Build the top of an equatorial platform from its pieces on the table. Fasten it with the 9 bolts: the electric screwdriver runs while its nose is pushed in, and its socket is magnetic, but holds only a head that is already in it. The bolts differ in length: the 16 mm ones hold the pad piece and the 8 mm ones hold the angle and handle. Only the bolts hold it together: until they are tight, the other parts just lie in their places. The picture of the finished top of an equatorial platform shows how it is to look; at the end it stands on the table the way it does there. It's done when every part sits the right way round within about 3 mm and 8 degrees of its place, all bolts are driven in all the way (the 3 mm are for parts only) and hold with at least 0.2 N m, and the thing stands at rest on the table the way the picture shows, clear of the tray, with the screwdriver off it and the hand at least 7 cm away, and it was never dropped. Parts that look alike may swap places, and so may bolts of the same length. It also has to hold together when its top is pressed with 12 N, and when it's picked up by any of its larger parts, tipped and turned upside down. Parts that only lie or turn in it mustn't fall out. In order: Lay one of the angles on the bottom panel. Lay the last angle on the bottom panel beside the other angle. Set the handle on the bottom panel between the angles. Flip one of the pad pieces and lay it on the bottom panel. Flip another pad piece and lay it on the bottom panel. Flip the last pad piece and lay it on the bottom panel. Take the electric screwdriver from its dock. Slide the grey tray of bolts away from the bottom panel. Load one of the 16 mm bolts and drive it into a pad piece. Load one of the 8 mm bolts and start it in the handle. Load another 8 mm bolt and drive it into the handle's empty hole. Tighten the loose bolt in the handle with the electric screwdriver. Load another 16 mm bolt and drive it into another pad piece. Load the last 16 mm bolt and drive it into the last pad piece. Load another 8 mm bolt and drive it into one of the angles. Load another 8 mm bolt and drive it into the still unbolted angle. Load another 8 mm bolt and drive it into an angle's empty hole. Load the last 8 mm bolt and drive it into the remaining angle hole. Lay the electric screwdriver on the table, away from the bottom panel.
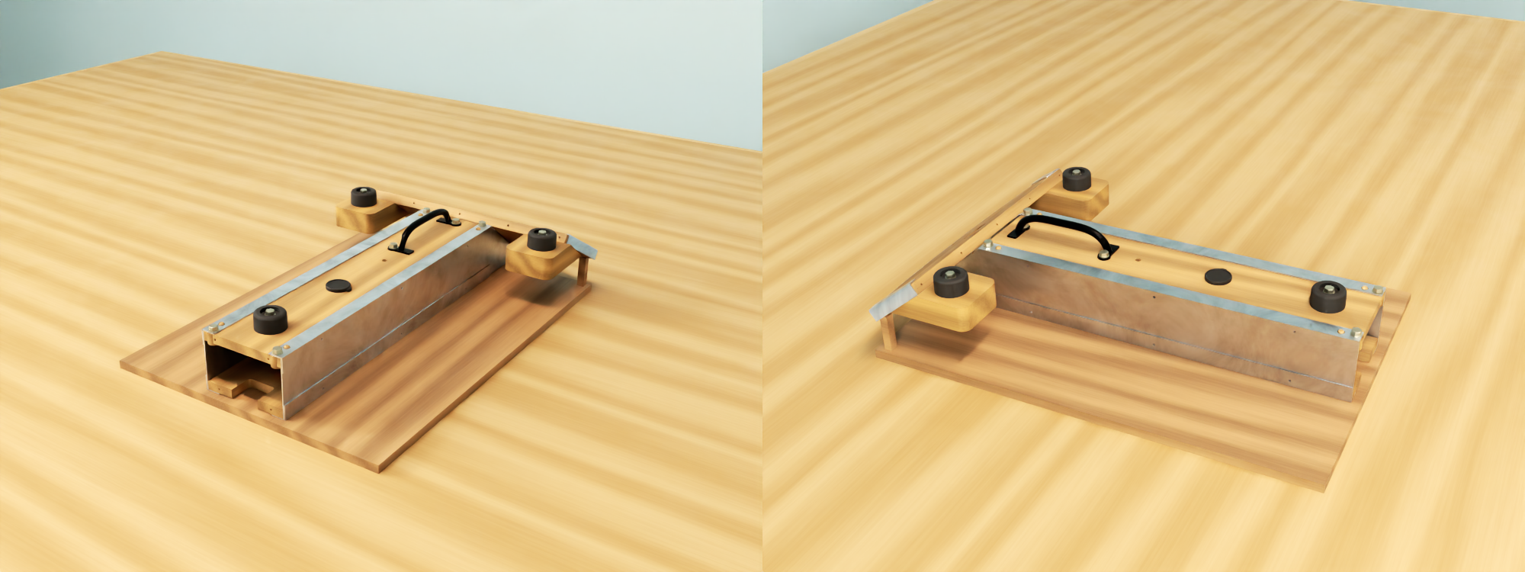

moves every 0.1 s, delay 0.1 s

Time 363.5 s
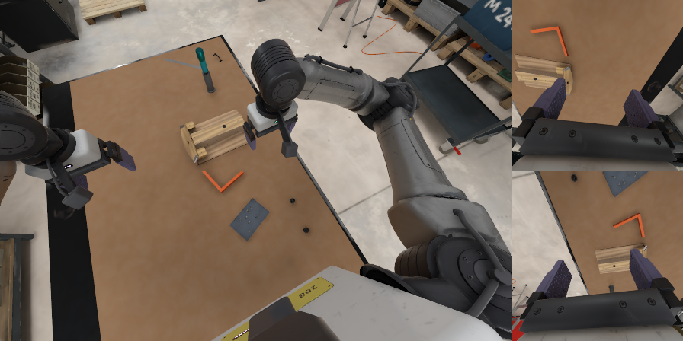C569 R509595312500600499412499453094e582584327 L418590284499600499411499454094e378579221 E473569

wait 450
B500499502
B500498507
B500496513
B500493520
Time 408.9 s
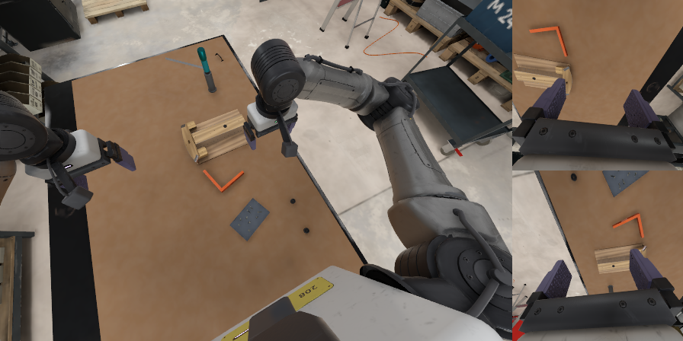C569 R508595312500600499412499453094e582584327 L418590283499600499411499454094e378579221 E473569

B499490526
B499488533
B499486538
B498484544
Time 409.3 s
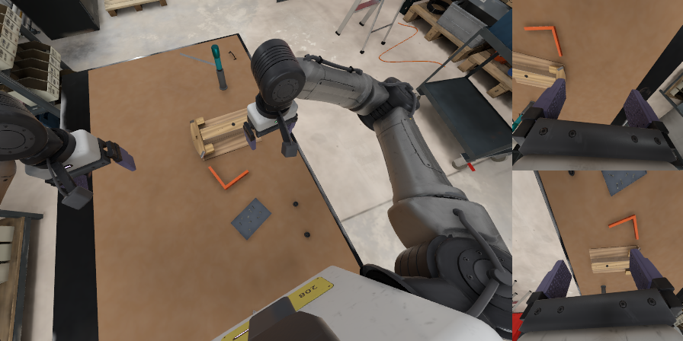C569 R508595312500600499412499452094e582584327 L418590282499600499412499453094e378579221 E473569

B498481549
B497478554
B494476559
B492474563
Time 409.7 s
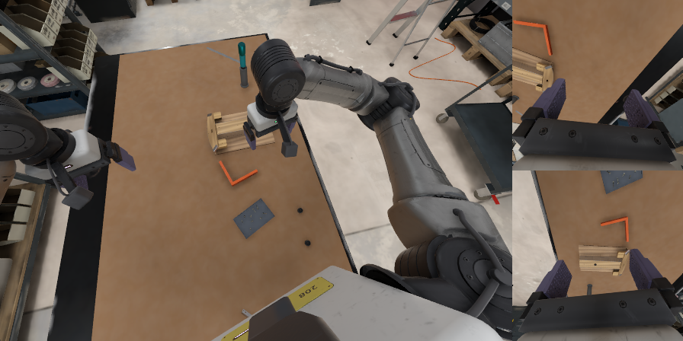C569 R508595312500600499413499451094e582584327 L418590282499600500412499452094e378579221 E473569

B491471567
B489469571
B487468575
B484467577
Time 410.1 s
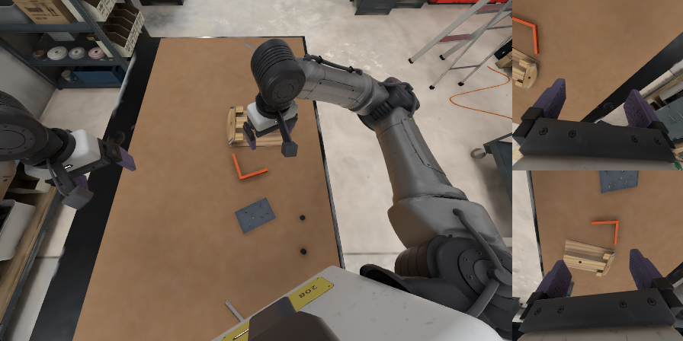C568 R507599313500600499413499450094e582588328 L417594281499600500413499451094e378583221 E473569

B480466580
B477466582
B475467582
B473468583
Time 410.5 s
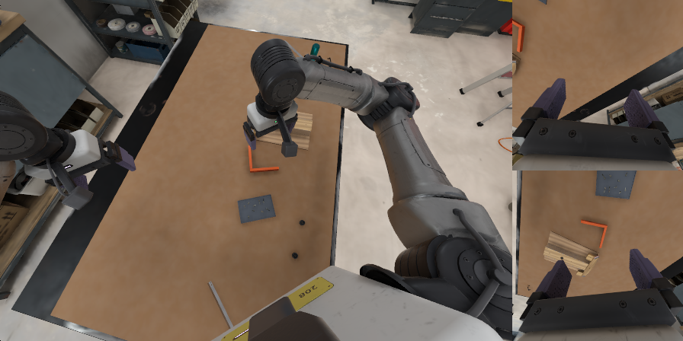C569 R506597310500600499413499451094e581586325 L417592279499600500412499452094e376581221 E473569

B471469584
B469471584
B467474583
B466477582
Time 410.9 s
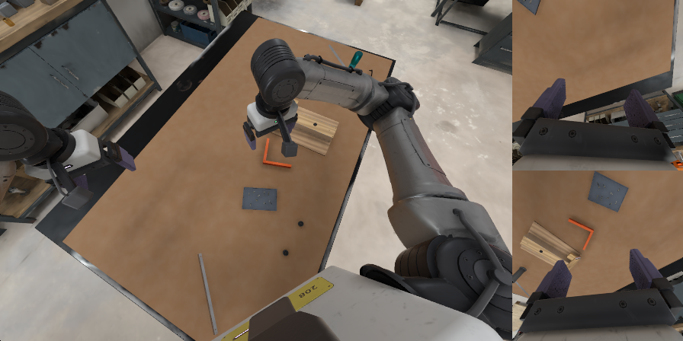C569 R510597307500600499413499450094e585586324 L421592276499600500413499451094e381580218 E473569

B466480580
B466482578
B467485575
B468488573
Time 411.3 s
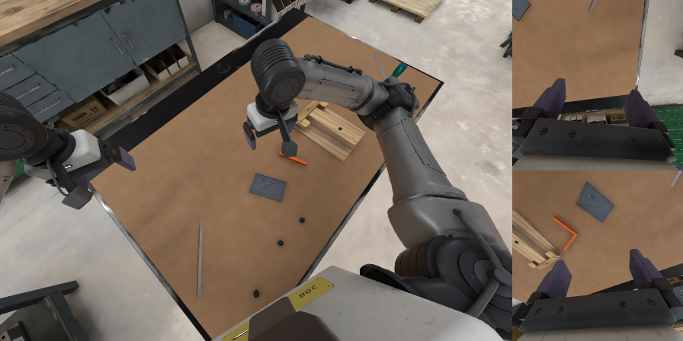C569 R505596309500600499413499451094e581585325 L415591279499600500412499452094e376580221 E473569

B470491569
B472493565
B474495561
B477497557
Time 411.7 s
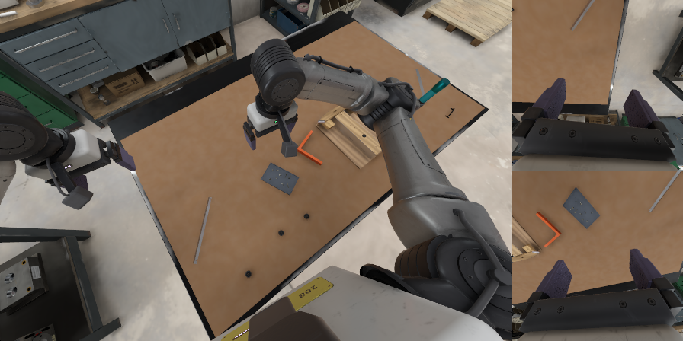C569 R507598311500600499413499451094e582587327 L417593280499600500412499452094e378581221 E473569

B479498552
B482499546
B484500541
B487500535
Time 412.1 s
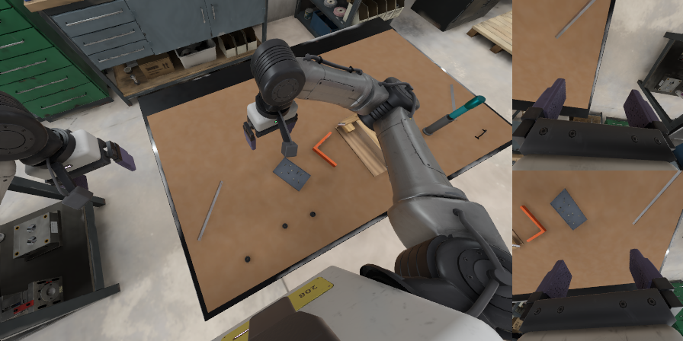C569 R506601310500600499413499451094e581590326 L416596279499600500412499453094e378585219 E473569

B490500529
B492501523
B494501516
B496500510
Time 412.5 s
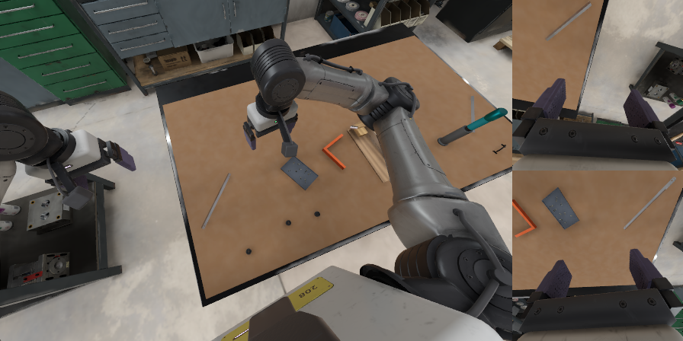C569 R504596312500600499411499454094e578585326 L413591283499600500411499455094e373580222 E473569

hold
hold
hold
hold
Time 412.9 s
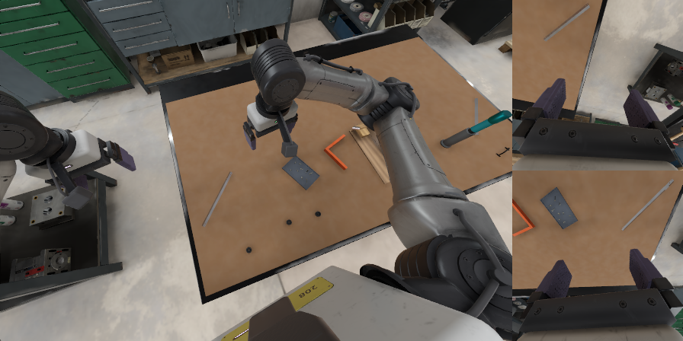C569 R505596312500600500411499454094e578585326 L414591284499600500411499455094e373580222 E473569

hold
hold
hold
hold
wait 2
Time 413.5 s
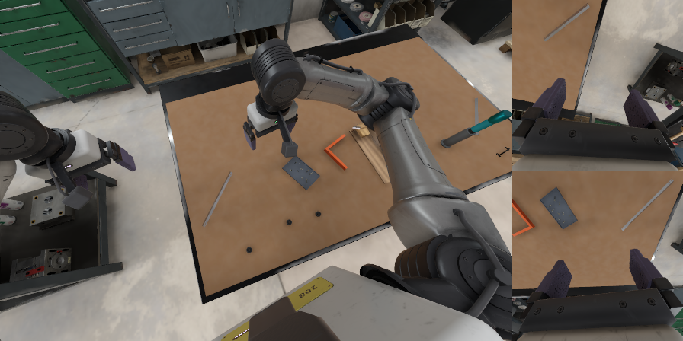C569 R505596312500600499411499454094e578585326 L414591284499600499411499455094e373580222 E473569

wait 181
R500500500500500500460 L500500500500500500460
R499502500501498501460 L501502499500501500460
R497504499501495501460e502497500 L501505498501502500460e498498496
R494510498502489502500e504491501 L504513496501504500500e496496491
R490515497505484504460e506488501 L507520495502506499460e495497489
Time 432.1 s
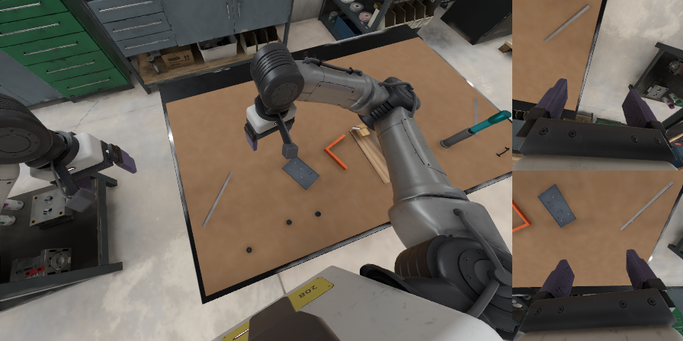C569 R504598312498600501414499449080e579585326 L414593284499600500410499457085e373580221 E473569

R488521495507478505460e506487502 L511526493502508499460e494498487
R486526494508472506460e504494500 L512531490503510499460e493496485
R485529494509469506466 L512534490503511499460
R484530494510469505500 L512536490503511499460e498512487
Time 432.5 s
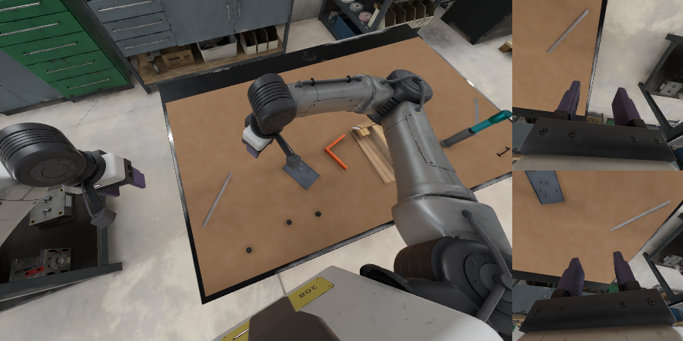C569 R498607309489599510438501421044e581581326 L419605280500600504405502470049e370578216 E473569

R484531494512469504500 L514538490504512499460
R483530494513470504500 L514538489504513499465
R482530493514470503500e493521497 L514539488504513499500
R481529494515470502500 L514537489504512499500
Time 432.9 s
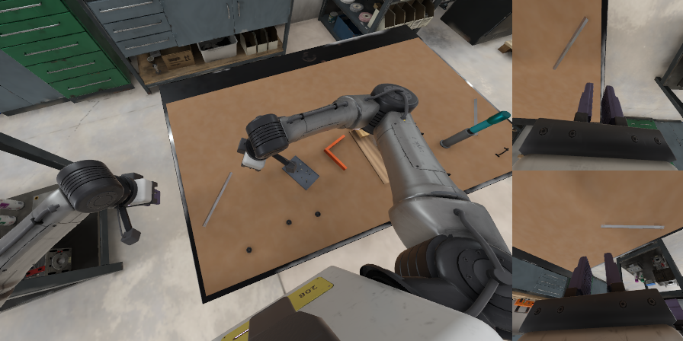C569 R496624307476595520481515403023e584590326 L430625276503600509401504488013e375587211 E473569

R481529494516470501500 L515536489504511500500
R482529495517471501500 L516536491504511500500
R483529495518472500500 L515539490504512500500
R483529493519472499500 L514542488504513500500
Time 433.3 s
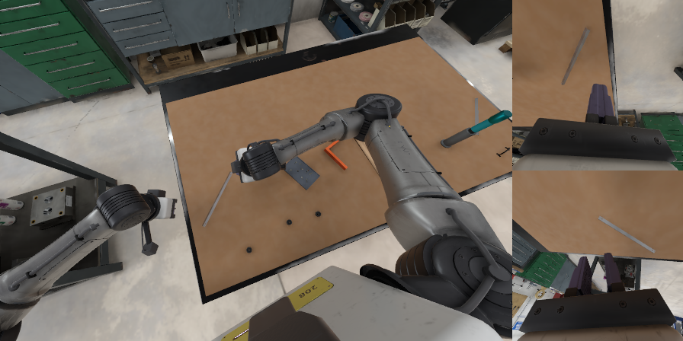C569 R483635304464589530523539411023e575595324 L431639271505599514400504507000e371594206 E473569

R483529492520473499500 L514541487504512501500
R483529493521474498500 L515538488505511501500
R483529495521475497500 L516535489505511500500
R482528495521476496500 L514534489504511501500
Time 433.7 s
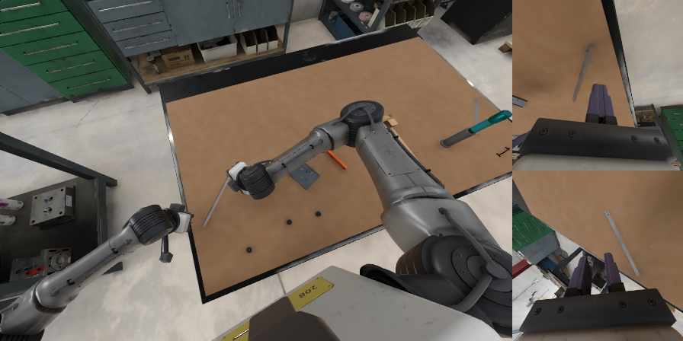C569 R476648301452579539556561444023e570600323 L438657265508598520403502525000e373603202 E473569

R485525495519480497500e481505498 L512530490503510501500
R488521495517483497500 L510526492503508501500
R491514497512488498500 L507519495503506500500
R494509498507493499500 L504512497502504500500
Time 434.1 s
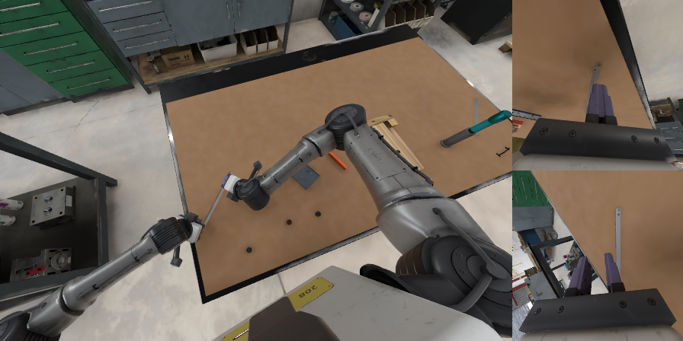C569 R470659299444570544571568481023e562603322 L443670261509597524408500539000e376610200 E473569

R497504499504496499500 L501505499
L501501500
hold
R500500500
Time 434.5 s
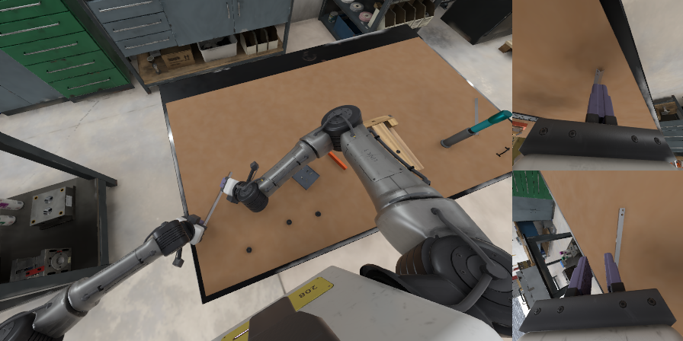C569 R469660298443568545572568488023e559603321 L444672261510596524409499541000e377612199 E473569

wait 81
R500501500 L500502500
R500504499 L500505500
R500508499 L500510499
R499511499 L498516499
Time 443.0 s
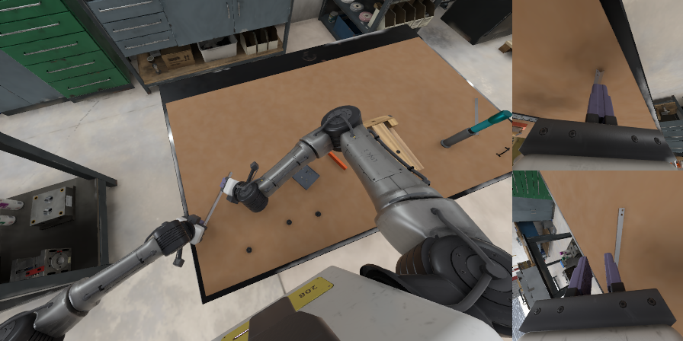C569 R469661298443568545572568488023e559604321 L443673261510596524409499541000e377612199 E473569

R499511499 L498520500
R499510500 L499519501
R500507501 L500515501
L500510501
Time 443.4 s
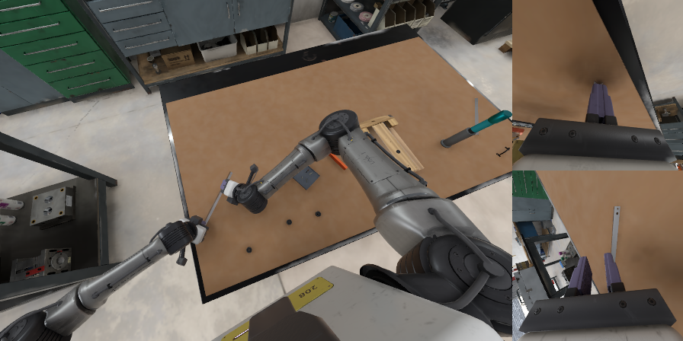C569 R468665298443568545572568488023e559607320 L443681261510596524409499541000e379615198 E473569

L500506501
L500505500
L499506499
L499506498
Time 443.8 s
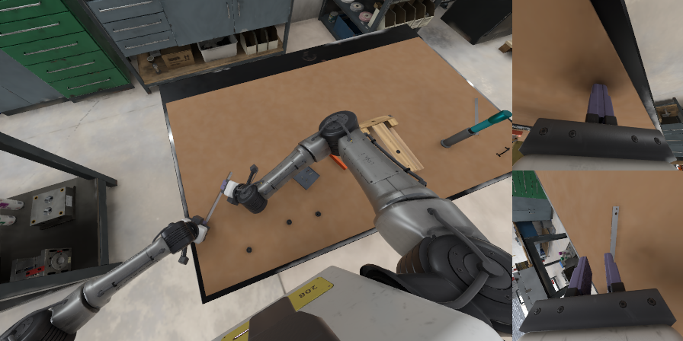C569 R468666298443568545572568488023e559607320 L443683261510596525409499541000e380616198 E473569

L499506497
hold
L499506496
L498506496
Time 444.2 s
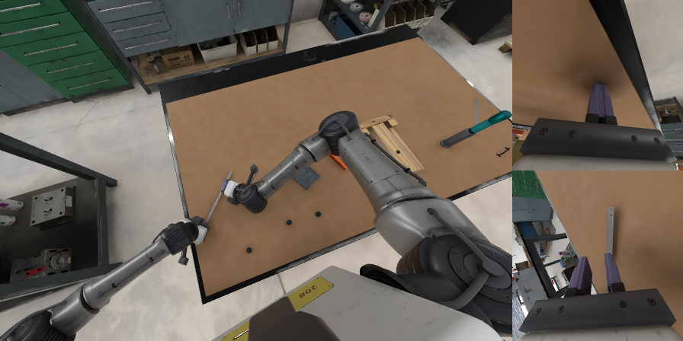C569 R468666298443568545572568488023e559607320 L443683261510596525409499541000e379617197 E473569

hold
hold
hold
hold
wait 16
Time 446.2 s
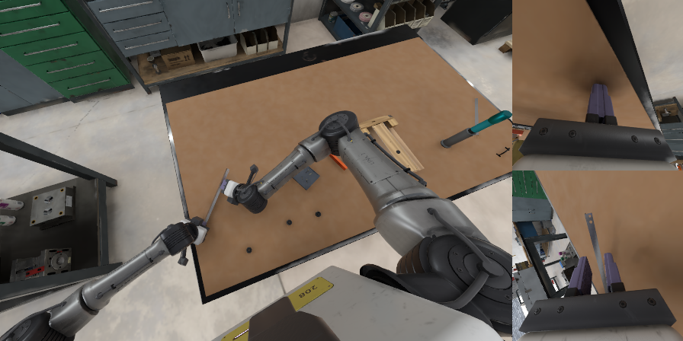C569 R468666298443568545572568488023e559607320 L443683260510596525409499541000e379616197 E473569

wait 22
R499501500
R497503502
R494507505
R491511507501499500500
R491511507
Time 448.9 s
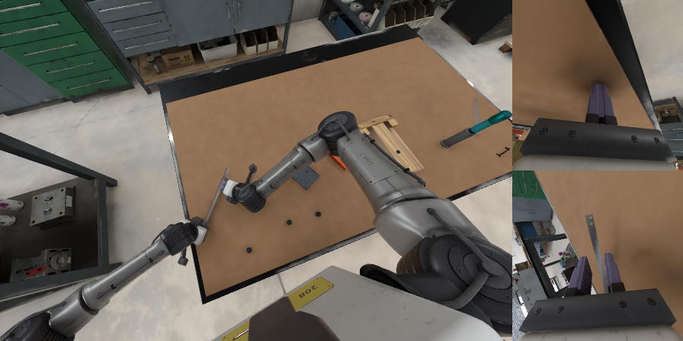C569 R467668300443568545572568488023e558608319 L443683260510596525409499541000e379616197 E473569

R492510506
R495507504
R497504503
R499502502
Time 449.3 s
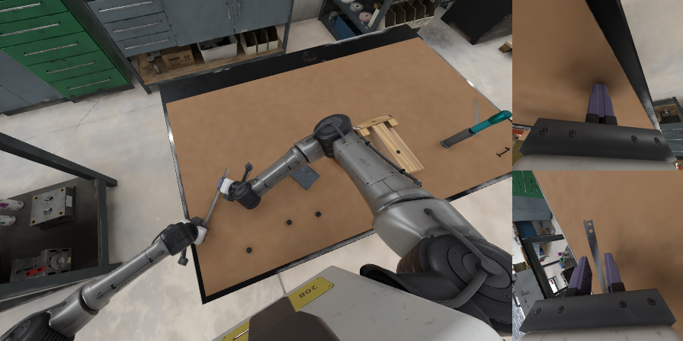C569 R463672302442568545572568489023e556609318 L443683260510596525409499541000e379616197 E473569

R500501500
hold
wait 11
R501501498
R501502498
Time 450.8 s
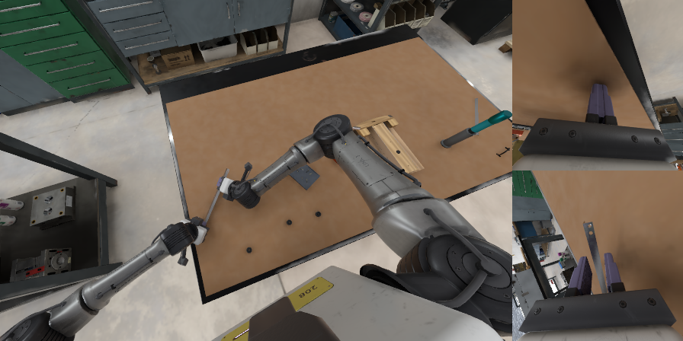C569 R463672303442568545572568489023e555609318 L443683260510596525409499541000e379616197 E473569

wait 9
L500506498
hold
hold
R500500500500500500496
hold
hold
hold
